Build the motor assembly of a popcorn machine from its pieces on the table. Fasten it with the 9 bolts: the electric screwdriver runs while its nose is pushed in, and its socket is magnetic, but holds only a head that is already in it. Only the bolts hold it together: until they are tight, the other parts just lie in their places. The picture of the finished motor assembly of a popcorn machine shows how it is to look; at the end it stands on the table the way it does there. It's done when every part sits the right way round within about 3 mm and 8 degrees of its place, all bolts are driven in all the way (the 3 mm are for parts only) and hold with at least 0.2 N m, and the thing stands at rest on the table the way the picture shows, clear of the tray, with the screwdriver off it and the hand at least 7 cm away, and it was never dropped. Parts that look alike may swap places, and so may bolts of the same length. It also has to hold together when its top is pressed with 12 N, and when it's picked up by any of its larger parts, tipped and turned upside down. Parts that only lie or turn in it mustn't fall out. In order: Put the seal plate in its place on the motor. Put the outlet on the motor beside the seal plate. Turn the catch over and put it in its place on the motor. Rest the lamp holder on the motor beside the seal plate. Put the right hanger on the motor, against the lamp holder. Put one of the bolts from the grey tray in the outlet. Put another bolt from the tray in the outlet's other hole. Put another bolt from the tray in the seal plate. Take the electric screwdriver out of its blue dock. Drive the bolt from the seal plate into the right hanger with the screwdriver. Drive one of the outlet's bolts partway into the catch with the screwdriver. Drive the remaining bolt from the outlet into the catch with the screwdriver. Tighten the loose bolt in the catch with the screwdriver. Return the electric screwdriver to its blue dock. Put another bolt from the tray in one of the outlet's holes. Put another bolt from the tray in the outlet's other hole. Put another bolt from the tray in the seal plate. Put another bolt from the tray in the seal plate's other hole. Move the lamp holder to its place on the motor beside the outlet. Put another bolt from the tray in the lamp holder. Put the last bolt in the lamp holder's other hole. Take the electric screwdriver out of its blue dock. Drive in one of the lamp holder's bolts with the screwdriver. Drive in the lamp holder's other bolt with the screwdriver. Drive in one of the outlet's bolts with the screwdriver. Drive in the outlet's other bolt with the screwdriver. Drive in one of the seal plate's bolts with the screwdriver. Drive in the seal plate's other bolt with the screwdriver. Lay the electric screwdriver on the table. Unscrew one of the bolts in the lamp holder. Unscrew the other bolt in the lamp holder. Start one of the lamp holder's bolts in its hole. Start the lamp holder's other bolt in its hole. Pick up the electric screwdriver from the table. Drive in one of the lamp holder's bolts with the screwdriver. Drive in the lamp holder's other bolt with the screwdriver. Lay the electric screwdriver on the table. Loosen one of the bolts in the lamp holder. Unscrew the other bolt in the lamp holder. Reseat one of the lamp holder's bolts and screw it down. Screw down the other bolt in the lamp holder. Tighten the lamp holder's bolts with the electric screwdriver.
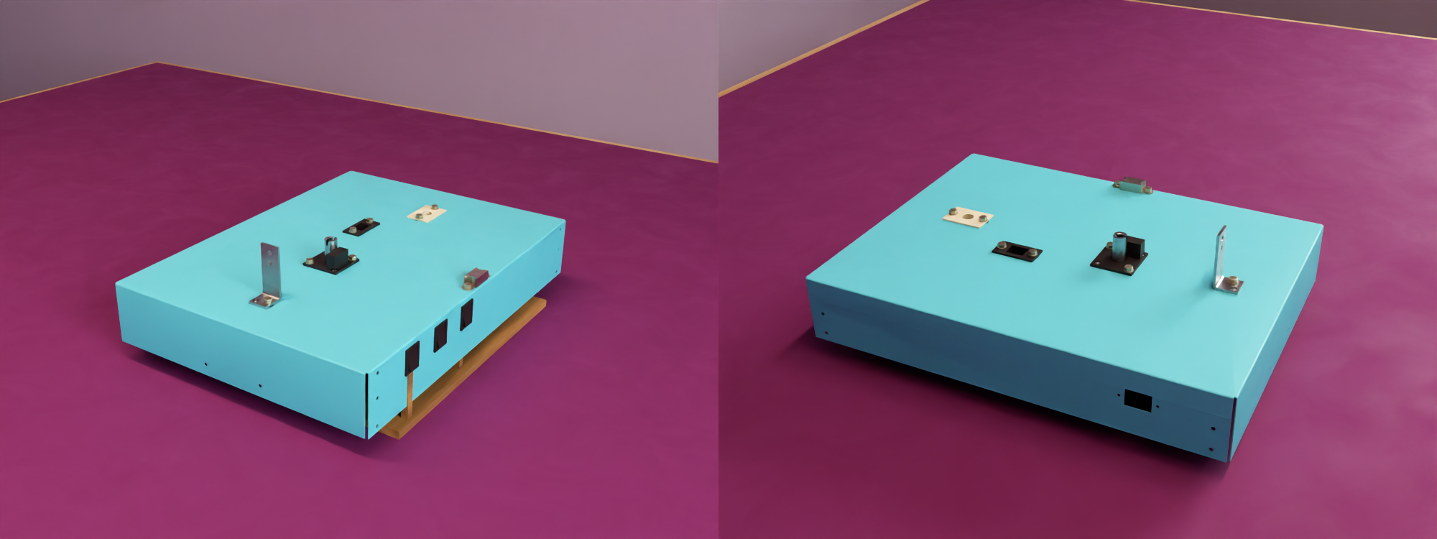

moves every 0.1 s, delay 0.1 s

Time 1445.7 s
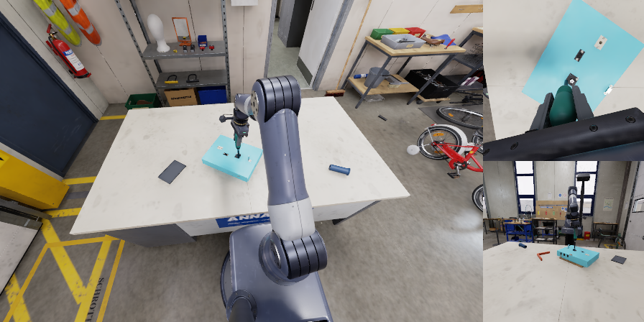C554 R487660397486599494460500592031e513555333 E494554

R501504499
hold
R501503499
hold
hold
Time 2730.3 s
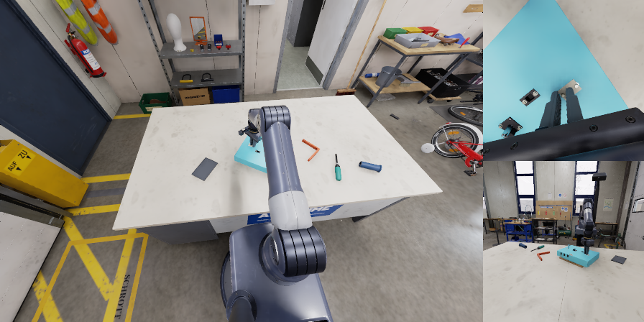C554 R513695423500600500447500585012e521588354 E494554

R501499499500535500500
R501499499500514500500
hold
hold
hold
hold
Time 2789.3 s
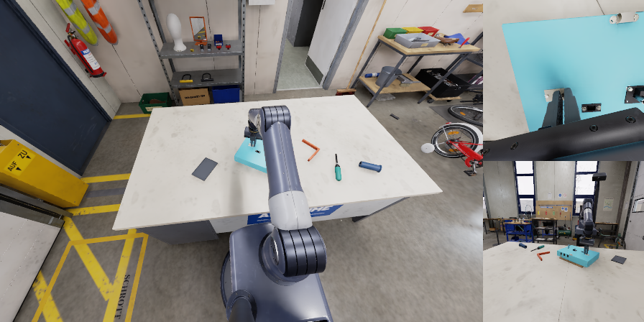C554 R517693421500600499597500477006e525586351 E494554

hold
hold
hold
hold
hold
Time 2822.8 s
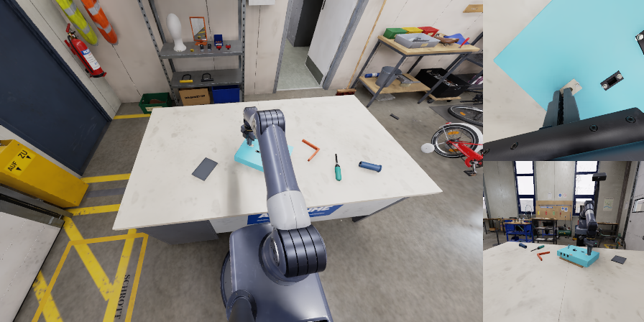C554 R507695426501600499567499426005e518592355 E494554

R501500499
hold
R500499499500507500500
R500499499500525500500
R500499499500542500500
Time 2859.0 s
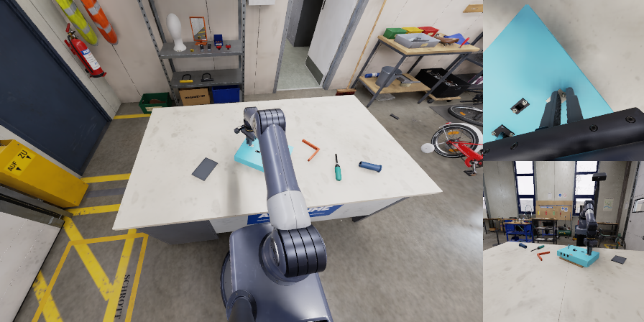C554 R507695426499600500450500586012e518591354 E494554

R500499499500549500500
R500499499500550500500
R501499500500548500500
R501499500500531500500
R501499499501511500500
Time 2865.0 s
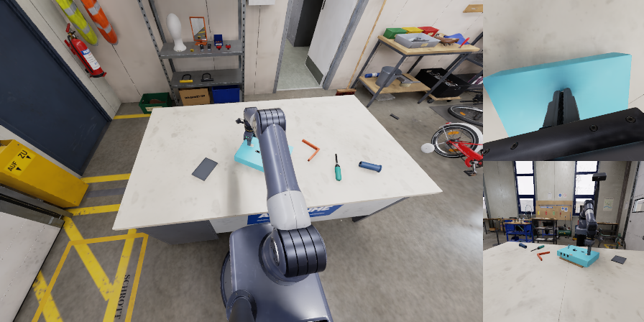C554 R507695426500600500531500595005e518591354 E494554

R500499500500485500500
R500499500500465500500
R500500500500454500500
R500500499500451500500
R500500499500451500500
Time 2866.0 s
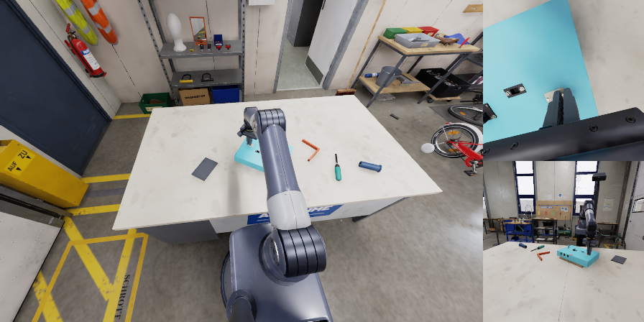C554 R507695426499600500404499529005e518591354 E494554

R500500499500450500500
R500500499500450500500
R500500499500451500500
R501500499500451500500
R501500498500450500500
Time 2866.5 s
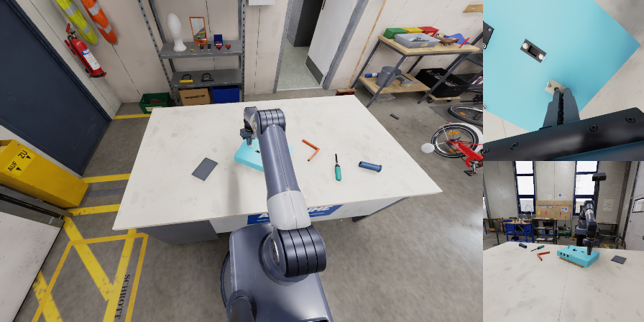C554 R507695426499600499415499447005e518592354 E494554

R501500498500450500500
R501500498499450500500
R501501498499450500500
R501501498500450500500
R501501499500450500500
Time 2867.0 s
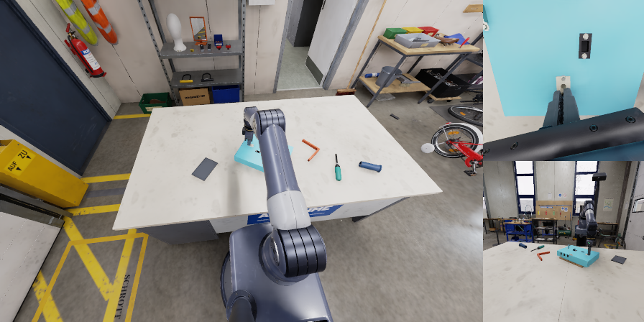C554 R507695426500600499503499400005e518592354 E494554

R501501499500450500500
R501501499500450500500
R501501499500465500500
R501501499500486500500
hold
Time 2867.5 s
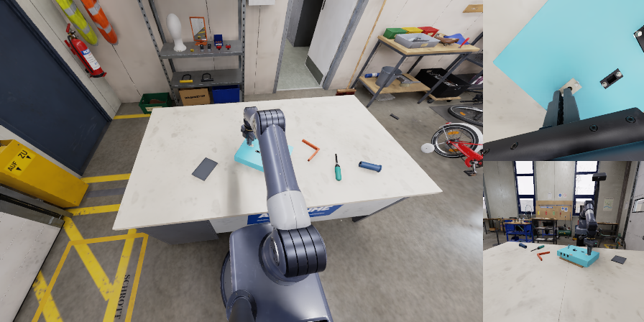C554 R507695426500600499567499425005e518592355 E494554

hold
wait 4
R501501499500500499514
R501501499500500499507
hold
hold
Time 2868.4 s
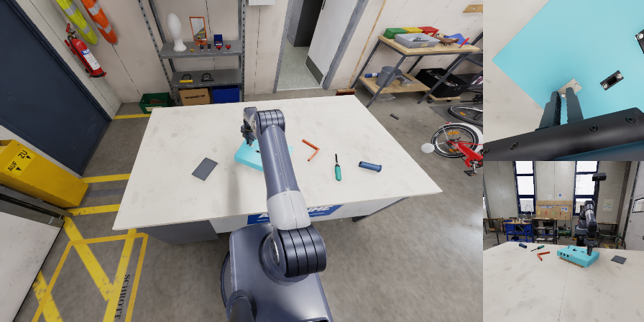C554 R507695426501600498567498426012e517592355 E494554

R501499499500510500500
R501499499500530500500
R502498499501544500500
R501499499501548500500
R500499500500550501500
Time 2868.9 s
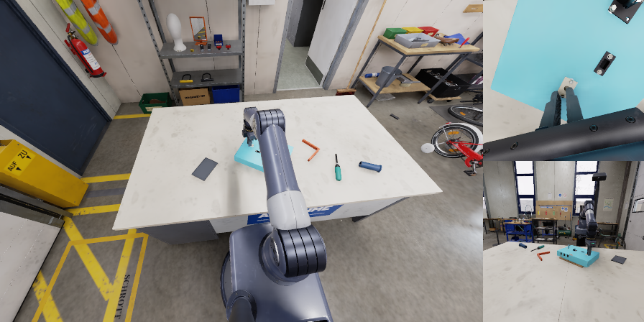C554 R508695426500600499515499401012e518592354 E494554

R500499500500550501500
R500499499500550500500
R500499499500550500500
R500499499500550500500
R500499500500550500500
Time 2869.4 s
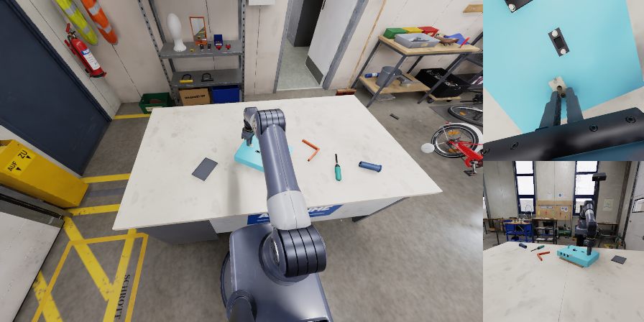C554 R507695426499600499428499431012e518592354 E494554

R500499500500549500500
R500499499500549500500
R501499499500550500500
R501499499500550500500
R501499499500550500500
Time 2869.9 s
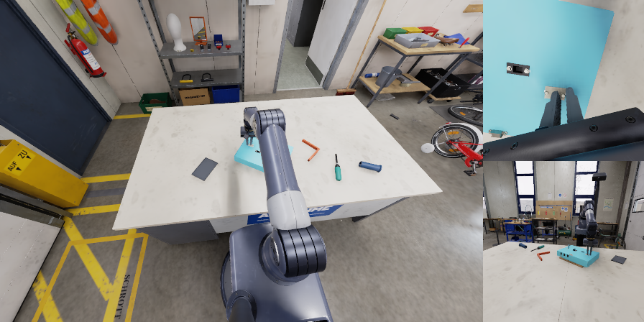C554 R507695426499600499402500519012e518592354 E494554

R500499499500549500500
R500500499500550500500
R501500500500549500500
R501499500501550500500
R500499499501549500500
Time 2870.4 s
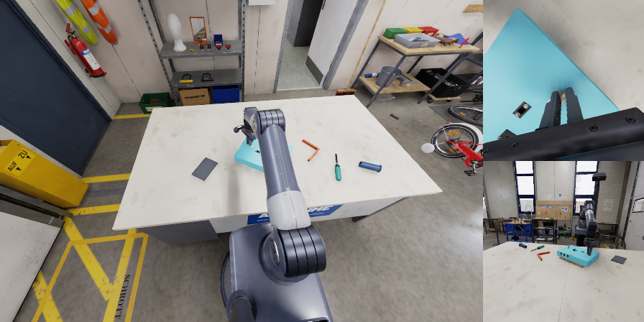C554 R507695426500600500458500591012e518592354 E494554

R500499499500550500500
R501499499500550500500
R501499499500541500500
R500499499500521500500
hold
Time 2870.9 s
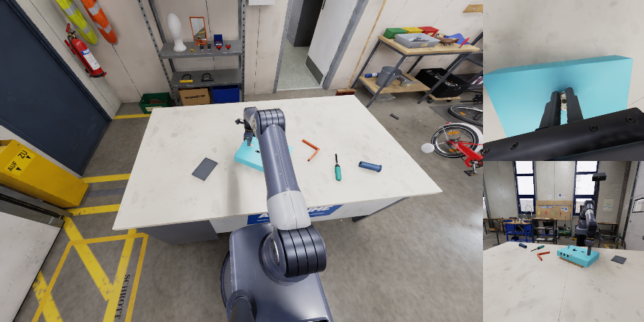C554 R507695426500600500531500595012e518592354 E494554

hold
R501499499
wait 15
R500499499500500500488
hold
hold
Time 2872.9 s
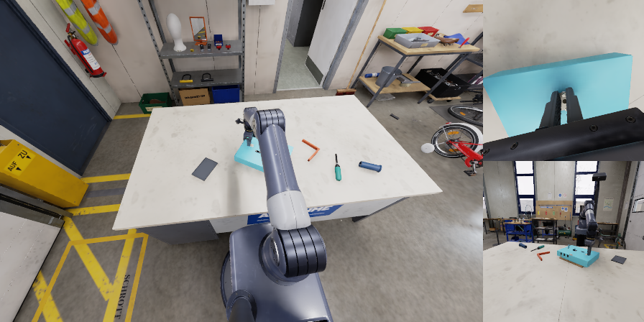C554 R507695426501600500531500595007e517592354 E494554

hold
hold
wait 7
R501499499500489501500
R501499499500469501500
R501499500500455500500
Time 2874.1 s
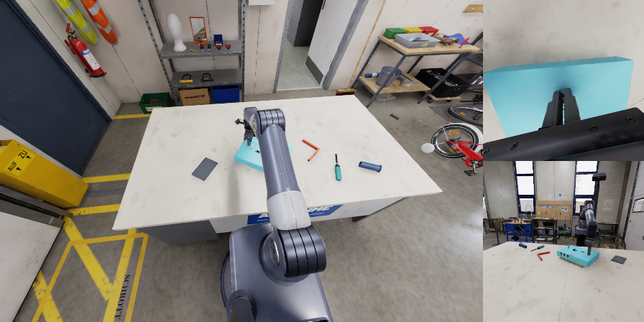C554 R507695426500600500517500598006e518591354 E494554

R501499500500451500500
R501499500501451500500
R501499500501451500500
R501499500500450500500
R501499500500450500500
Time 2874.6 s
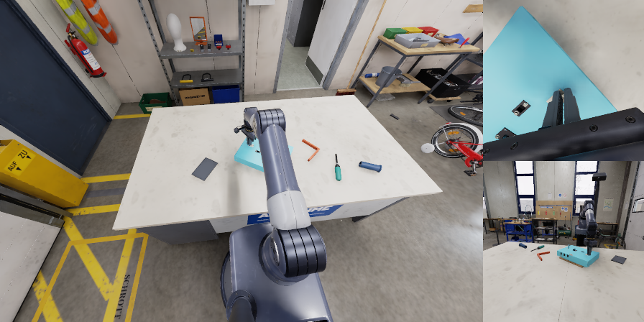C554 R507695426499600499424500565006e518592354 E494554

R500499500501450500500
R501499499501450500500
R500499499500450500500
R500499499500451500500
R500499499500450500500
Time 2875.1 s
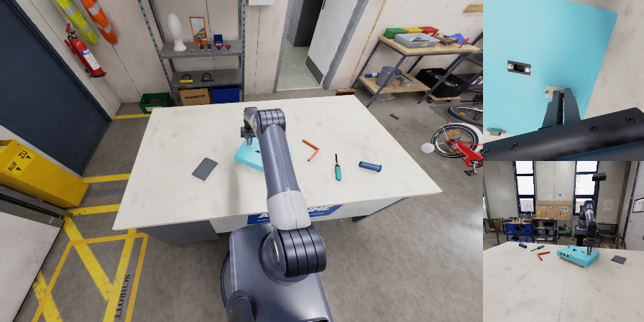C554 R507695426500600499403499476006e518591354 E494554

R500499499500451500500
R500499499500449500500
R500499499500450500500
R500499499500450500500
R500499498499451500500
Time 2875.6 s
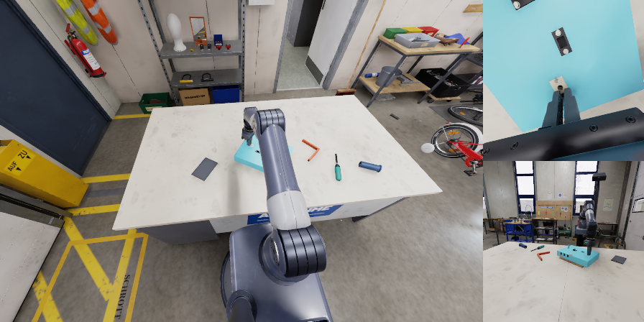C554 R507695426500600499463499407006e518592354 E494554

R500499498499451500500
R500499498500450500500
R500499498500451501500
R500499498499450500500
R500499498499461500500
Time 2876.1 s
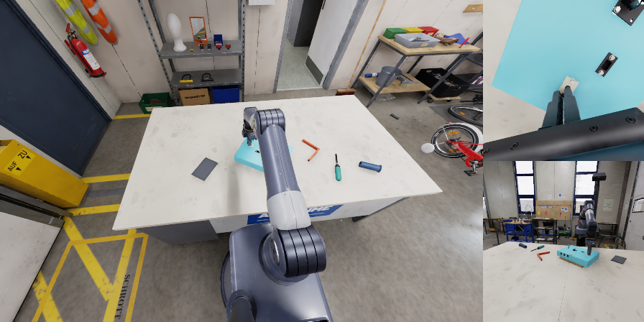C554 R511693424500600499554499416006e521590352 E494554

R500499498500481500500
hold
hold
hold
hold
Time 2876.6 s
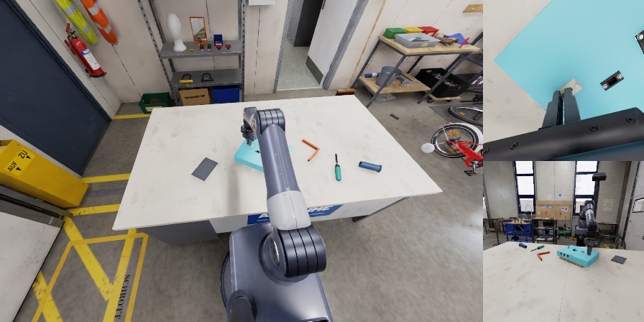C554 R511693424501600499567499426006e521590352 E494554

hold
R500499498499501501514
R500499498499501501506
hold
hold
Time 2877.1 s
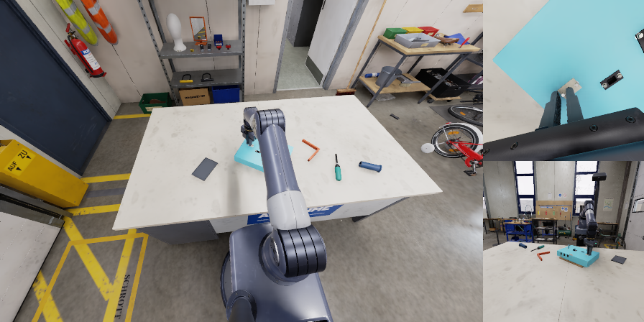C554 R507695426500600499567499426012e518592354 E494554

hold
R501500499500513500500
R501499499500534500500
R501499499500547500500
R501498500500549500500
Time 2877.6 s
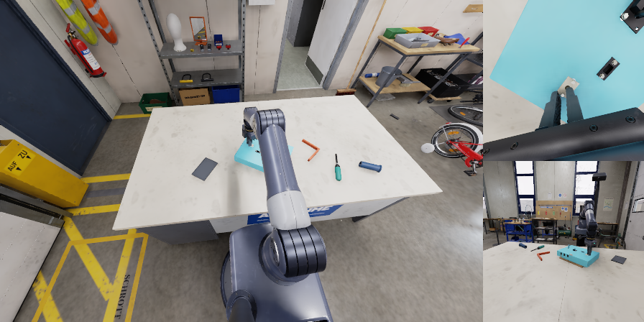C554 R507695425500600499529499404012e518592354 E494554

R501499500500549500500
R501499499500550500500
R500499498500549500500
R500499499500550500500
R500500499500550500500
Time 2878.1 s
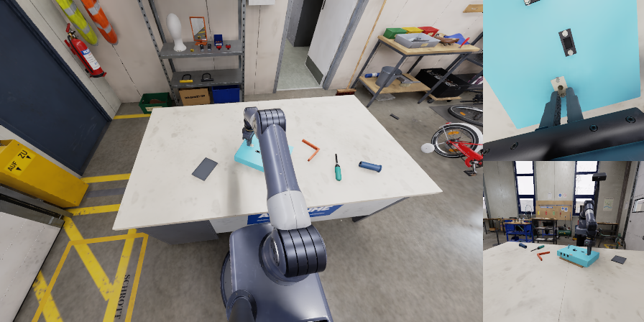C554 R507695425499600499447499415012e518591354 E494554

R500500499500549500500
R500499500500549500500
R500499500500550500500
R500499499500550500500
R500499499500549500500
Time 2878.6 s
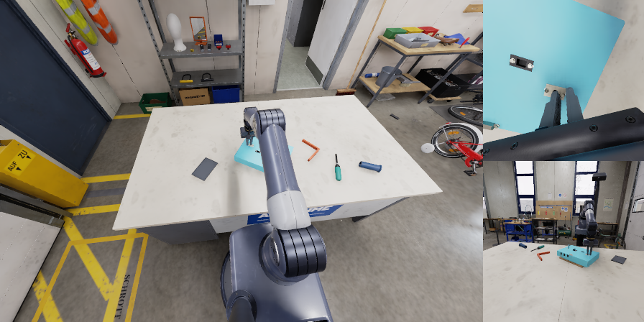C554 R507695425499600500400499503012e518591354 E494554

R501499499500550500500
R501499499500550500500
R501499499500549500500
R501499499500550500500
R501499499501549500500
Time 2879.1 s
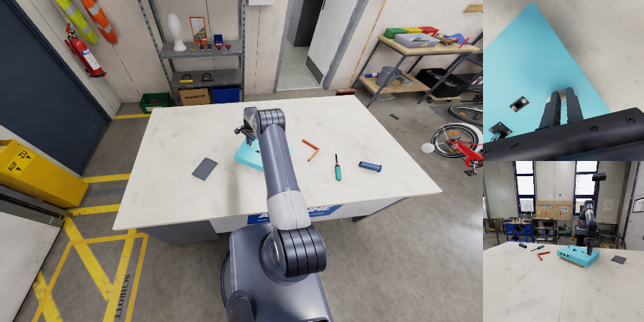C554 R507695425500600499445500584012e518591354 E494554

R501499500501549500500
R501499499500550500500
R501500499500550500500
R501499499500536500500
R500499499500517500500
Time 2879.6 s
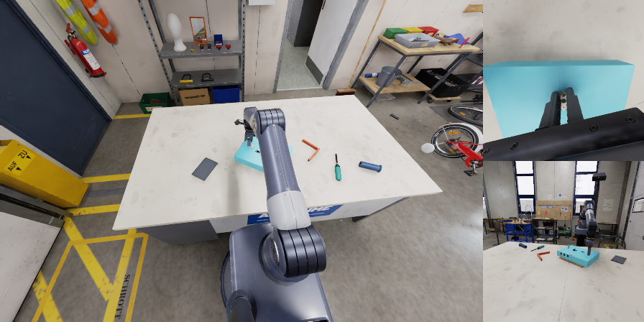C554 R507695426501600500523500597012e518591354 E494554

hold
hold
hold
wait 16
R501499499500500501488
hold
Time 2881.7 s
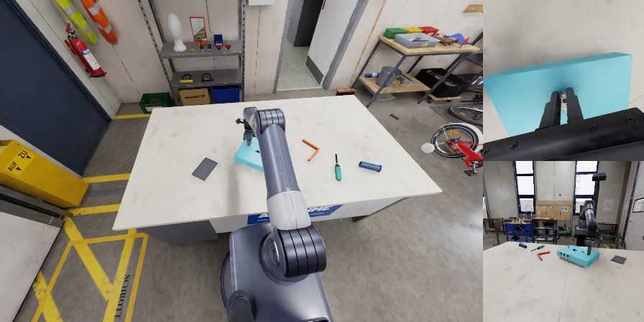C554 R507695426500600500531500595008e518591354 E494554

hold
hold
hold
hold
hold
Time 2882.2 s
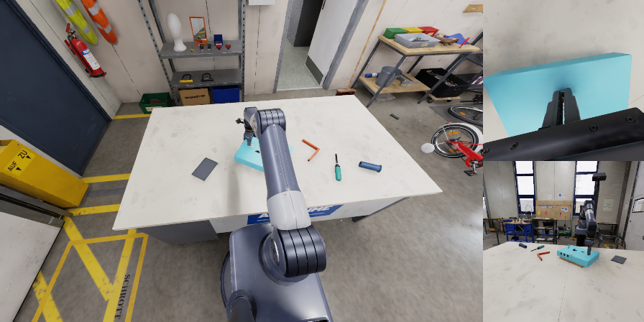C554 R511693424500600500531500595006e521589352 E494554

hold
hold
hold
hold
R500499499500495500500
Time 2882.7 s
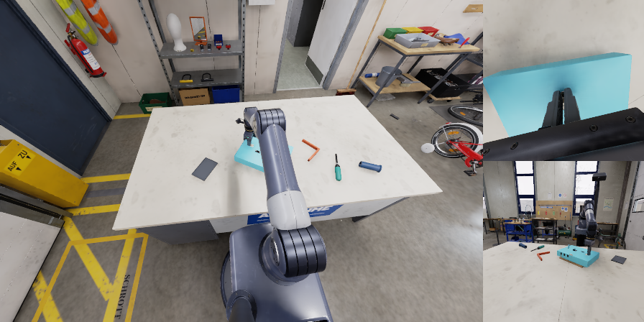C554 R511693424500600500531500595006e521589352 E494554

R500499499500477500500
R500499499500459500500
R500499499500452500500
R500499499500451500500
R500499499500451500500
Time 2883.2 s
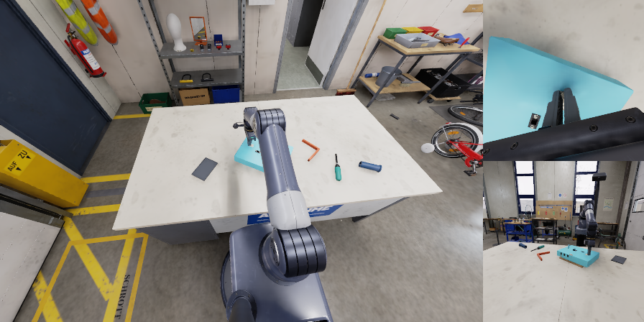C554 R511693424500600500470500596006e521589352 E494554

R500499499500450500500
R500499499500450500500
R500499499500450501500
R500500499500450501500
R500500499500450500500
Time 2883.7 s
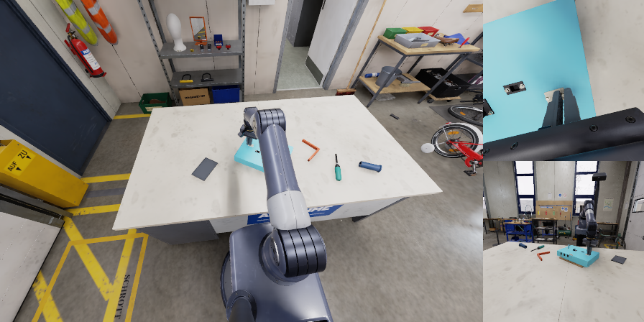C554 R507695426499600500405499531006e518591354 E494554

R500500499500450500500
R500500499500450500500
R500500498500450500500
R501500498500450500500
R501500498500450500500
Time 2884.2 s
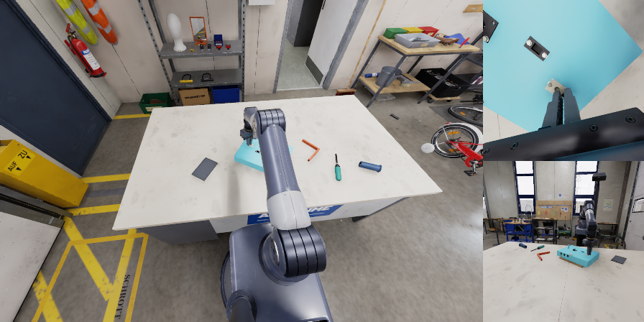C554 R507695426499600499426499433006e518591354 E494554

R501500498500451500500
R501500499500451500500
R501500499499450500500
R501500499500451500500
R501500499500450500500
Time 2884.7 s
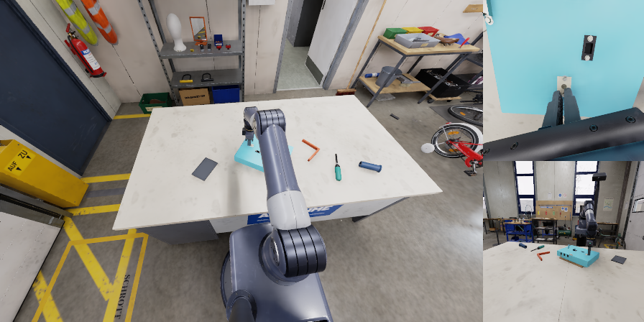C554 R507695426499600499512499401006e518592354 E494554

R501500499500451499500
R501499499500456500500
R501499499500474500500
R501500499500491500500
hold
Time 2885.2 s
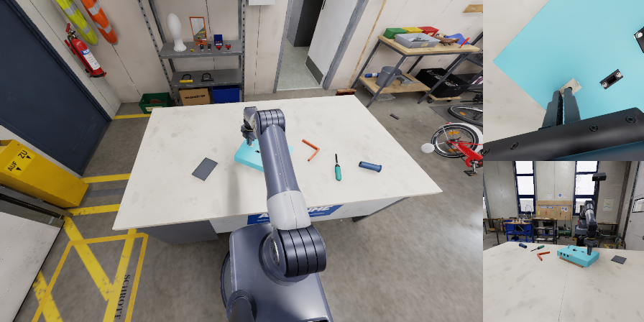C554 R507695426500600498567499426006e518592354 E494554

hold
hold
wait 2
R501499499500501500514
R501499499500501500505
hold
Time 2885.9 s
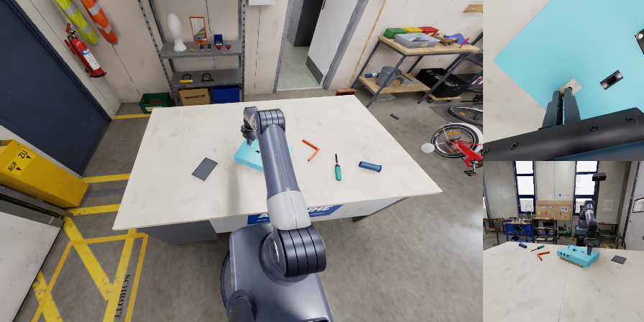C554 R507695426500600498567499425014e518592354 E494554

hold
R500499500501506500500
R500499499501525500500
R500499499500542500500
R500499499500549500500
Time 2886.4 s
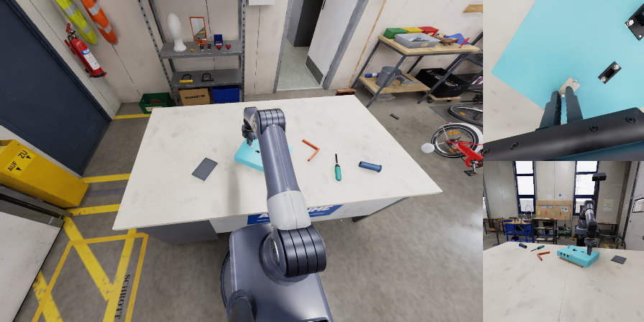C554 R507695426500600499537499407011e518591354 E494554

R501500499500549500500
R500499499500550500500
R500499500500550500500
R500499500500550500500
R501500499500549500500
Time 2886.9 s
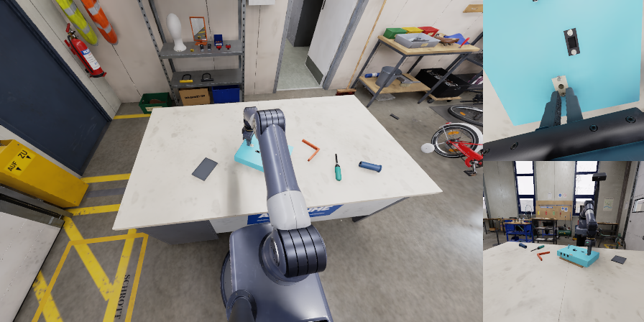C554 R507695426500600499446499416011e518592354 E494554

R501500499500550500500
R501499499500550500500
R500499499500550500500
R500499499501549500500
R500499499501549500500
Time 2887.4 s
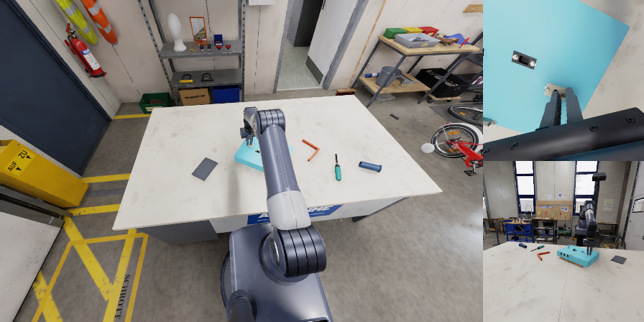C554 R507695425500600499401499486011e518592354 E494554

R500499499500550500500
R500499499500550501500
R501499499500550501500
R502499499500549500500
R501500499500549500500
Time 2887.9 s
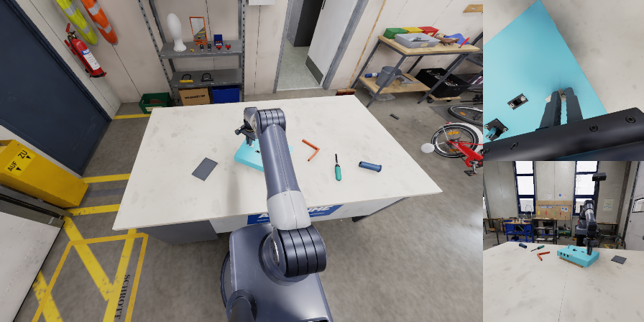C554 R507695425500600500439500579011e518591354 E494554

R500499499500549500500
R500499499500550500500
R500499500500550500500
R501499500500544500500
R501499499500525500500
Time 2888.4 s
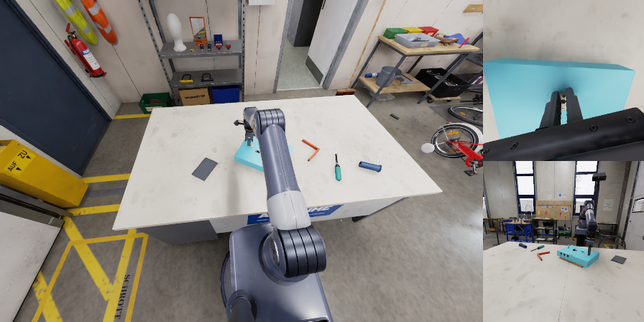C554 R507695426500600500518500598011e518591354 E494554

hold
hold
hold
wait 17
R500499500500500500489
hold
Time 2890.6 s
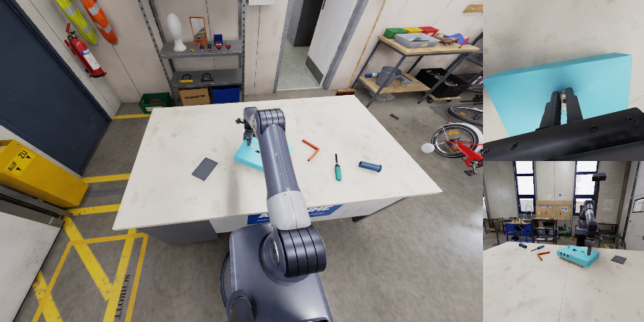C554 R507695426500600500531500595011e518591354 E494554

hold
hold
hold
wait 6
R501499499501497500500
R501499499501479500500
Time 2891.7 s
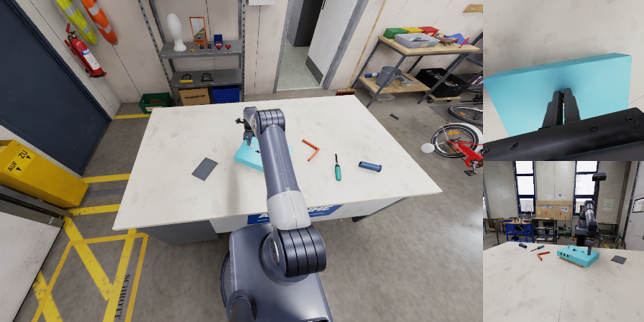C554 R507695426500600499531501595006e517592354 E494554

R501499499500460500500
R501499499500452500500
R501499499500450500500
R501499499500450500500
R500499499500450500500
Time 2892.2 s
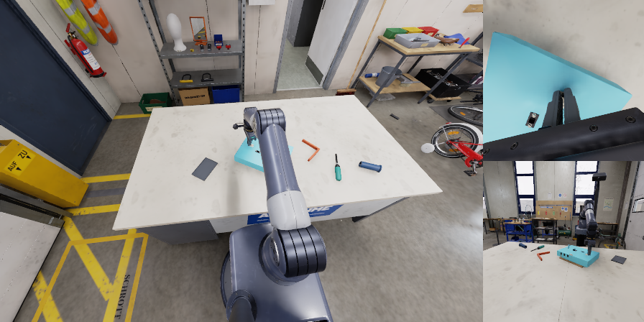C554 R507695426500600500454500589006e518591354 E494554

R500499499500450500500
R501499499500450500500
R501499499500450500500
R500499499500450500500
R500499499500451500500
